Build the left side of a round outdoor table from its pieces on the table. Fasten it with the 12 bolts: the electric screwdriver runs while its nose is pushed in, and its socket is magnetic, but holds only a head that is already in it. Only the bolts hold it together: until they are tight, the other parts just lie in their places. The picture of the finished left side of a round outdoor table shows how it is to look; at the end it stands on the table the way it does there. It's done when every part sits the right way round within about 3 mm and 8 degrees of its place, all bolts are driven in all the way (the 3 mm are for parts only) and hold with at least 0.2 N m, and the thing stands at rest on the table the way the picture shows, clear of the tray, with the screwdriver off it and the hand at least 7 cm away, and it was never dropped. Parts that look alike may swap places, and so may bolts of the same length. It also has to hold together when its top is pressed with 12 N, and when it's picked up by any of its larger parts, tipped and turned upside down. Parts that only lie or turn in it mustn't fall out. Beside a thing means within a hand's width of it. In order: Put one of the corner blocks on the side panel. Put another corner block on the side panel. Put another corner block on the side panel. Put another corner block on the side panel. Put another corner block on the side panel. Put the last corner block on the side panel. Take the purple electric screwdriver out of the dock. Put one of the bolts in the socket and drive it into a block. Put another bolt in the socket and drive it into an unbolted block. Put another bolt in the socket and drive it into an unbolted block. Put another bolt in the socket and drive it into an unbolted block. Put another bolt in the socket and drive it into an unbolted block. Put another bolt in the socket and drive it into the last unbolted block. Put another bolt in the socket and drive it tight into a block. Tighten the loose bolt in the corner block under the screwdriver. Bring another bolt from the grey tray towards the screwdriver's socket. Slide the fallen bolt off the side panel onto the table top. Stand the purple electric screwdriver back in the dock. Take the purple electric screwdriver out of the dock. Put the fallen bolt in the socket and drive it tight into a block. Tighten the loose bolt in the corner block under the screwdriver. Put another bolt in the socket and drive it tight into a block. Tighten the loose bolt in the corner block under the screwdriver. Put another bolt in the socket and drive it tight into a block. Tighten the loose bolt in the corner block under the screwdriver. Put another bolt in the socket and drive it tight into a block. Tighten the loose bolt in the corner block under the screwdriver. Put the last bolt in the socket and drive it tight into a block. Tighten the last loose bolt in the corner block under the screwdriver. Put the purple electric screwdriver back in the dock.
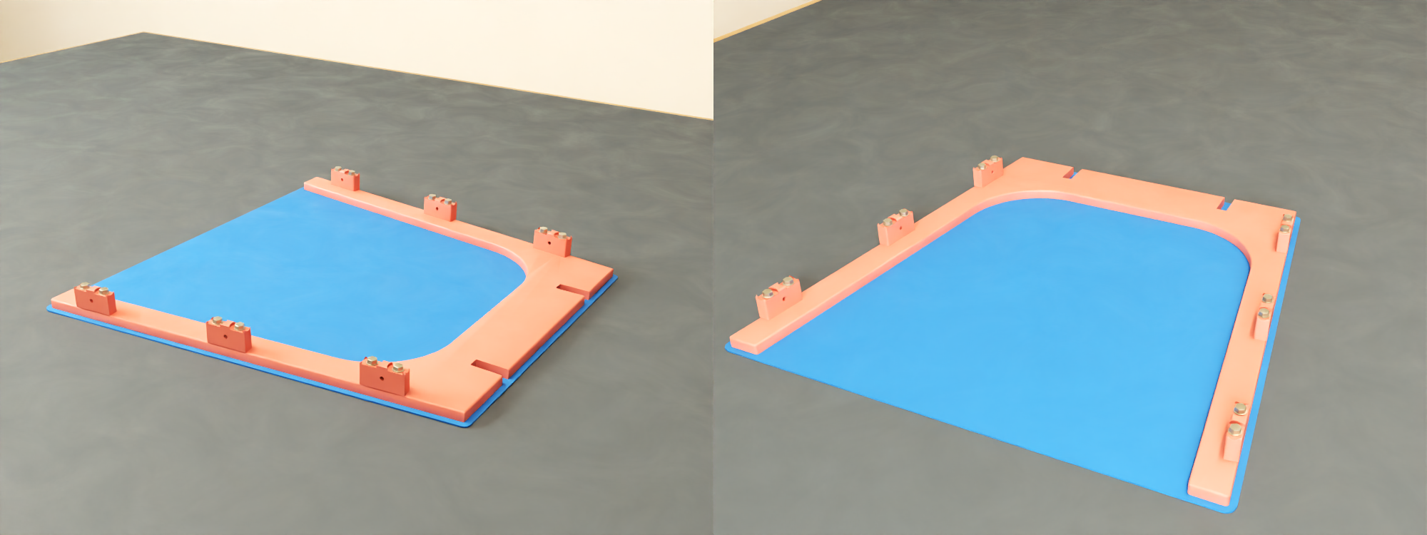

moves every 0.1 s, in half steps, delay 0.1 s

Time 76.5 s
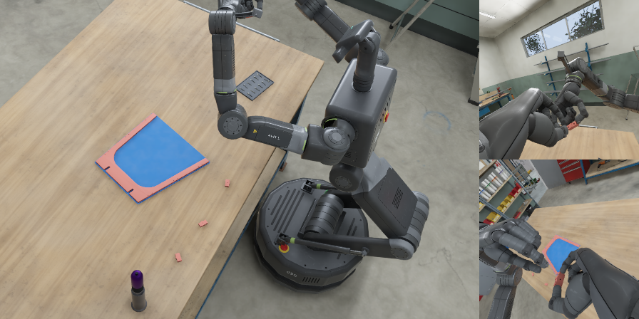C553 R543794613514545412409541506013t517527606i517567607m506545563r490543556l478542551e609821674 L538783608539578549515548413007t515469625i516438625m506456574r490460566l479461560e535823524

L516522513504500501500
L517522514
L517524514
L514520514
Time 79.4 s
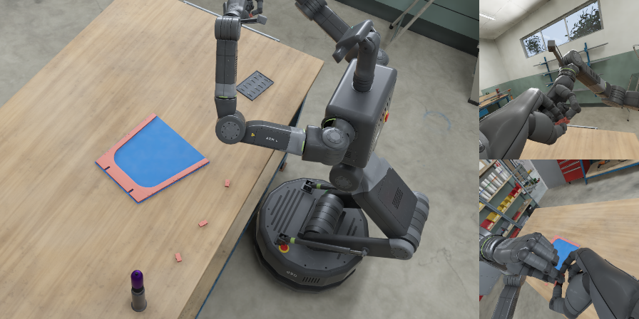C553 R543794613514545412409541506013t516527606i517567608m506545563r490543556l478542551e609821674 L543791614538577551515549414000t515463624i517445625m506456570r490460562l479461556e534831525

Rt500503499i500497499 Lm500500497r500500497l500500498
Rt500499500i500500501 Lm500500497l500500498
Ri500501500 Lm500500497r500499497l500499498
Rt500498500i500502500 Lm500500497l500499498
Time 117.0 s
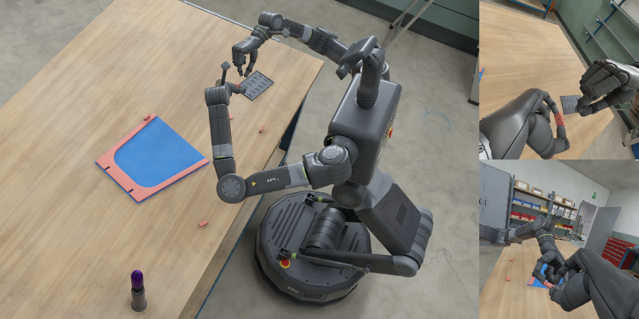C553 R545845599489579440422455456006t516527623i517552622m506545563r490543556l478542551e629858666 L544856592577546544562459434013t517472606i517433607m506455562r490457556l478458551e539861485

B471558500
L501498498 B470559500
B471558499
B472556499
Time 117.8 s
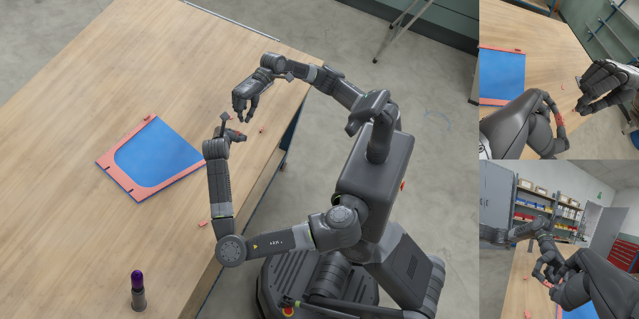C553 R545845545489579440422456456006t516527623i517552622m506545563r490543556l478542551e630858613 L544856538577545544562459434013t517472606i517433607m506455562r490457556l478458551e540861433

B490520500
B495510500
hold
hold
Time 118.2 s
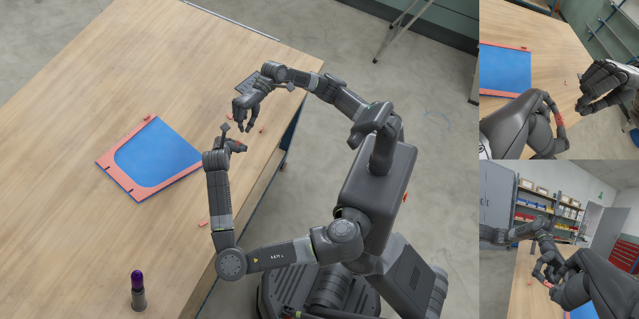C553 R545845534489579440422456456006t516527623i517552622m506545563r490543556l478542551e630858602 L544856528577545544562459433013t517472606i517433607m506455562r490457556l478458551e540861422

hold
hold
hold
hold
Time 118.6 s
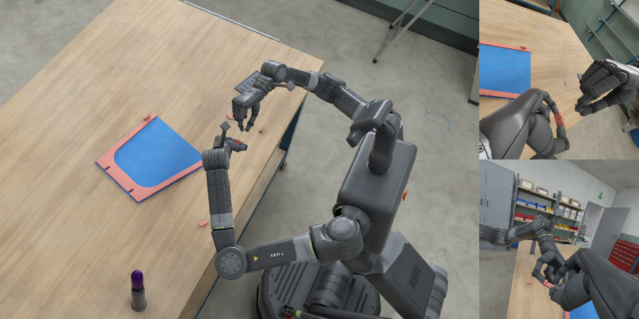C553 R545845535489579440422455456006t516527623i517552622m506545563r490543556l478542551e630858602 L544856529577546544562459434013t517472606i517433607m506455562r490457556l478458551e540861422

hold
hold
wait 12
R501506493497500503500
R500516487498502506500
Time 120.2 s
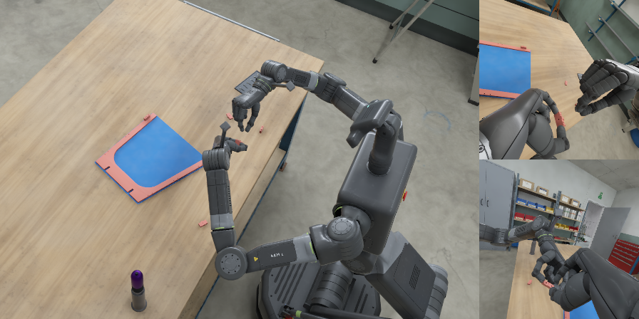C553 R545845535489579440422455456006t516527623i517552622m506545563r490543556l478542551e630858602 L544856529577546544562459434013t517472606i517433607m506455562r490457556l478458551e540861422

R498524483496502507500
R498522483496502507500
R497520482
R497520482499500504500
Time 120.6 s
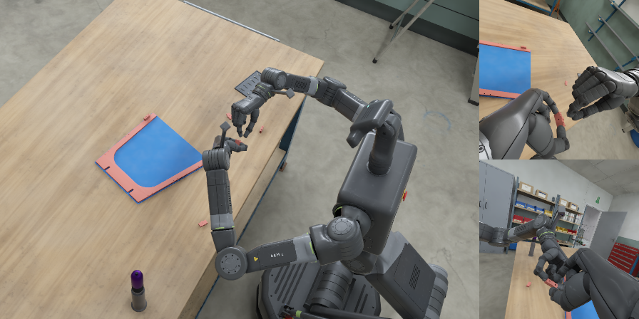C553 R544849532485577438424451458006t516527623i517552622m506545563r490543556l478542551e631862602 L544856529577546544562459434013t517472606i517433607m506455562r490457556l478458551e540861422

R498516483
R500512487
R501508493t500499500i501490500r500501500
R501506496t500500499i502489500 Li501506498
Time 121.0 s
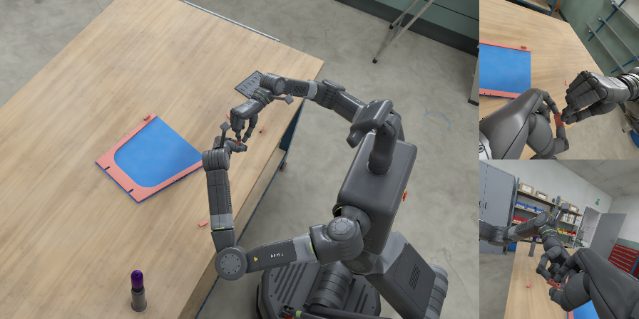C553 R543852530484576438425450458006t516527623i517551622m506545562r490543556l478542551e631865600 L544857529577546544562459434013t516472606i517433607m506455562r490457556l478458551e540861422

R501504496t500502500i500502500
Rt499504501i497520502m500499512r500497510l501497509
Ri497525503 Lt501494497
Ri497517502m500499510
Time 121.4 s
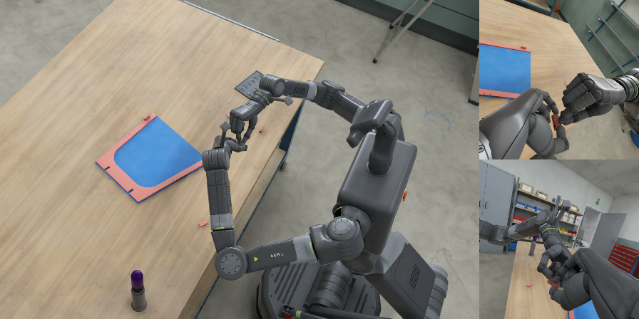C553 R543853529484576438425450458005t515529624i517555624m506544568r490541560l479540555e631865600 L544856529577546544562459434013t517472606i517433608m506455562r490457556l478458551e540861422

Ri499504501m500500502r500500502l500500502
Ri500498500m500500501r500500501
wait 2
Rt500501500i500498500
Rt500504500i500496500
Ri500496500
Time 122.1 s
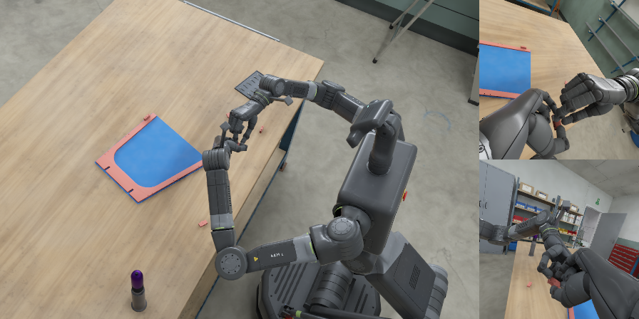C553 R543853529484576438425450458008t515531624i516563625m506544575r490540566l479539559e631865600 L544856529577546544562459434013t517472606i517433608m506455562r490457556l478458551e540861422

Rt500504500i500495500
Rt500504500i500495500
Ri501495500
Rt500504500i501495500
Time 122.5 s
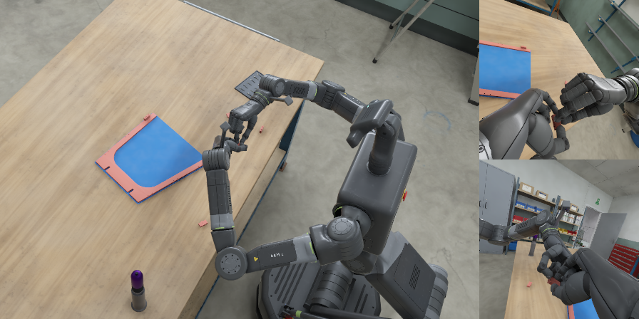C553 R543853529484576438425450458001t515535624i516558626m506544575r490540566l479539559e631865600 L544856529577546544562459434013t517472606i517433608m506455562r490457556l478458551e540861422

Rt500499500i501495500
Rt500502499i500498499m500500499
Rt501506498i501495497m500500498r500500498l500500499
Rt501508498i501495497m500500497r500500497l500500497
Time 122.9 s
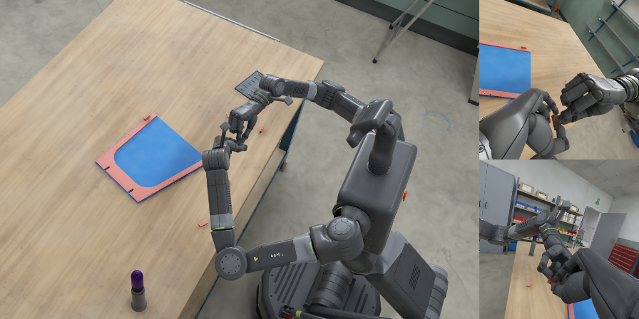C553 R543853529484576438425450458000t515536624i517552626m506544575r490540566l479539559e631865600 L544856529577546544562459434013t517472606i517433608m506455562r490457556l478458551e540861422

Rm500500497
Rm500500497r500500497
Rm500500497r500500497l500501498
Ri500497499m500500497r500501498
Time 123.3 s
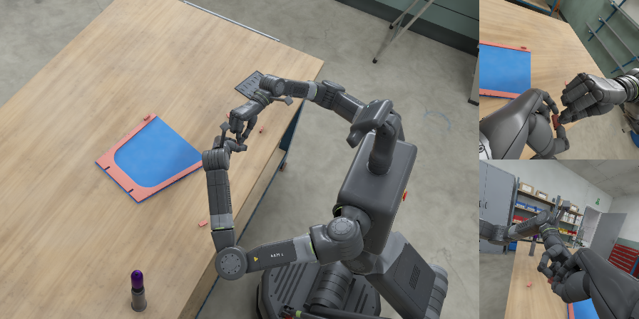C553 R543853529484576438425450458000t515539624i517550624m506544571r490540563l479539557e631865600 L544856529577546544562459434013t517472606i517433608m506455562r490457556l478458551e540861422

Rm500500497r500501498l500501498
Lt501494498
Rr500501499
hold
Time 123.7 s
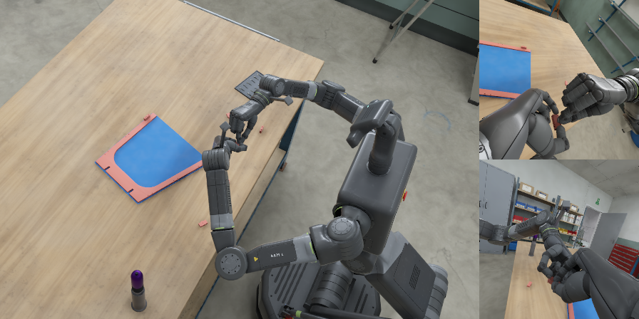C553 R543853529484576438425450458000t515539624i517550624m507544568r490541560l479540555e631865600 L544856529577546544562459434013t517472606i517433608m506455562r490457556l478458551e540861422

hold
Rt500503499i500499500m500500501r500500501l500500501
Rt500498500i499506501m500500502r500500502l500500502
Rt500493500i499511501m500501504
Rt500493501i499511501m500500506r500500502l500500502
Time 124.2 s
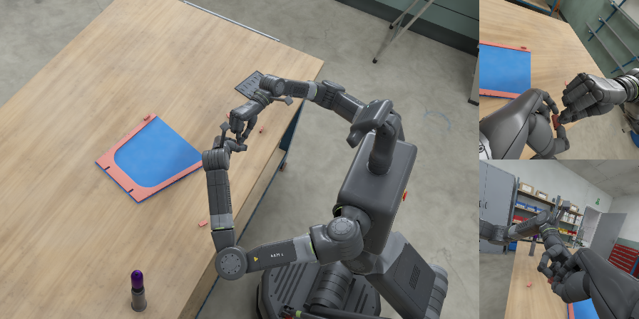C553 R543853529484576438425450458000t515538624i517552624m507544568r490541561l478540555e631865600 L544856529577546544562459434013t517472606i517433608m506455562r490457556l478458551e540861422

Rt500493501i499508501r500500502l500500502 L501498498t500494498
Rt500497500
Rt500499500r500500502l500500502
hold
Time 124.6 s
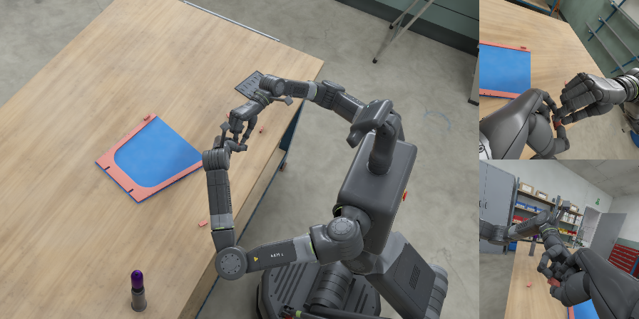C553 R543853529484576438425450458007t515531625i516562626m507544574r490541563l478540557e631865600 L544856529577546544562459434013t517472606i517433608m506455562r490457556l478458551e540861422

Rr500499502l501499502
Rr500499502
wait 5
R503492505
R507484511
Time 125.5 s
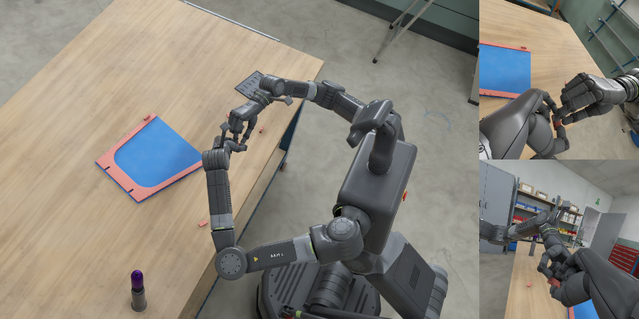C553 R543853529484576438425450458008t515530625i515563626m507544574r490540566l479539560e631865600 L544856529577546544562459434013t517472606i517433608m506455562r490457556l478458551e540861422

R506476518
R506472521
R506470521 Li501506497
R509472518
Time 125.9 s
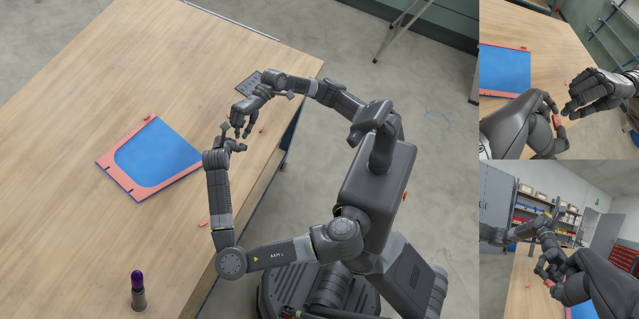C553 R544849533484576438425450458008t515530625i515563626m507544574r490540566l479539560e631864601 L544856529577546544562459434013t517472606i517433608m506455562r490457556l478458551e540861422

R506478512
R504486508
R503492505
R503494503
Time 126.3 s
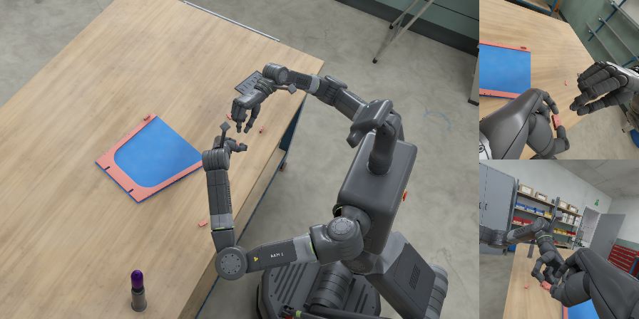C553 R545845535484576438425450458008t515530625i515563626m507544574r490540566l479539560e632862602 L544856529577546544562459434013t517473606i517433607m506455562r490457556l478458551e540861422

hold
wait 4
R503496500
hold
hold
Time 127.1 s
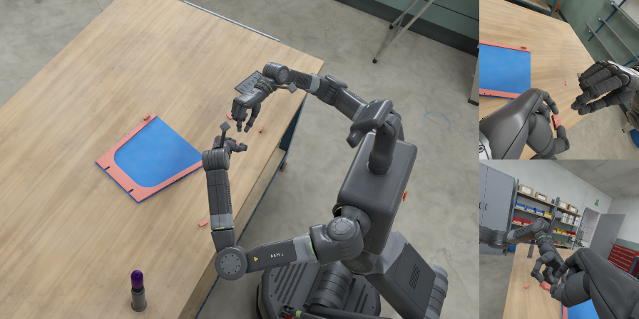C553 R545845536484576438425450458008t515530625i515563626m507544574r490540566l479539560e632861602 L544856529577546544562459434013t517473606i517433607m506455562r490457556l478458551e540861422

R501498498
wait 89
R503494500497502503500 L501494498503498497500
R504488501493504505500 L498488499505496494500
R504478501488510511500 L495478496511492486500
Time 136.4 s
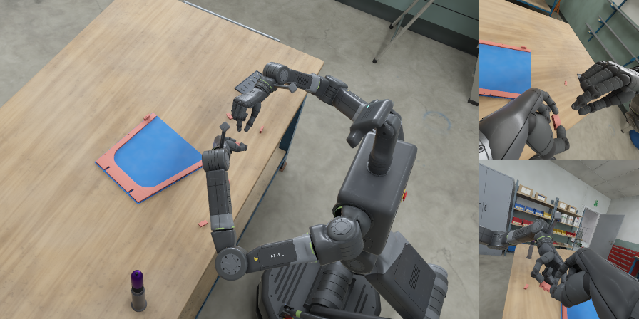C553 R545844536482575437425448459008t515530625i515563626m507544574r490540566l479539560e632862602 L544856529577544545562458434013t517473606i517433607m506455562r490457556l478458551e540861422

R504468501480516518500 L493468496518490478500
R506460499474520523500 L491458495524484471500
R506456499471520526500 L490448497528480463500
R506460499474518523500 L487446497530480460500
